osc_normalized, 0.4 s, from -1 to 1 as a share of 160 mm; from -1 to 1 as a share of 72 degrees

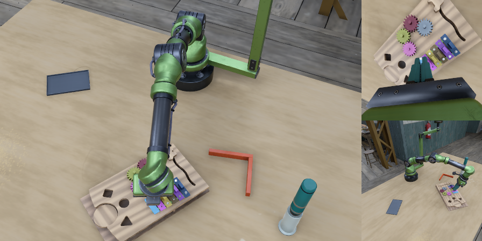R 514 117 76, -26 -24 -94, -48 87 -9, 6. Camera 936 397 993, -57 -26 -78, -42 91 0

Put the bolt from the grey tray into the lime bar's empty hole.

[0.111, 0.235, -0.030, 0.095, -0.031, 0.193, 0.99]
